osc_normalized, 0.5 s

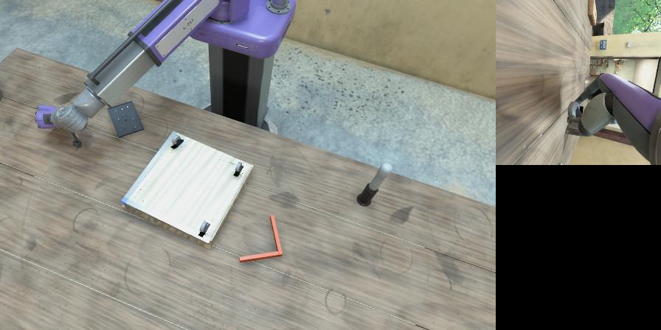R 552 -432 52, -60 -38 -70, 51 -86 3, 8, tips 15 26 122, 15 67 123, 7 32 71, -8 28 65, -17 31 57. Base. Camera 1111 439 1107, -51 -14 -85, -35 93 5

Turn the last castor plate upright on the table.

[-0.020, -0.008, 0.047, 0.470, -0.238, -0.035, 1.00, 0.000, 0.000, 0.000, 0.000, 0.000, 0.000, 0.000, 0.000, 0.000, 0.001, 0.007, -0.006, 0.000, 0.000, 0.000, 0.000, 0.000, 0.000]
